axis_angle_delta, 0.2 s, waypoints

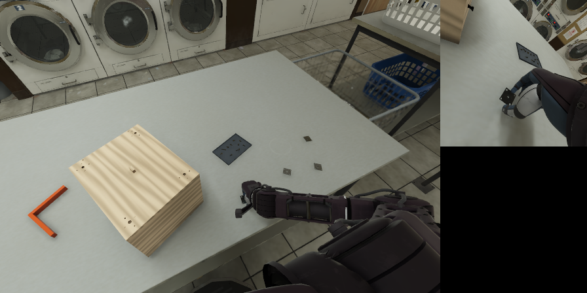R 360 -255 17, 0 0 -100, 97 -22 0, 18, tips 12 18 104, 13 61 105, 5 37 63, -8 34 55, -18 33 50. Base. Head -26 51. Camera 118 -36 709, 56 -27 -78, -44 -90 0

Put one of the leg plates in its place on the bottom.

position: 0.0 0.0 -0.6; rotation: -0.40 0.67 0.63 0.6; gripper: 1.8; thumb: 0.0 0.0 0.1; index: 0.0 0.0 0.0; middle: 0.0 0.0 0.0; ring: 0.0 0.0 0.0; little: 0.0 0.0 0.0
base: 0.0 0.0 0.0
head: 0.1 0.0
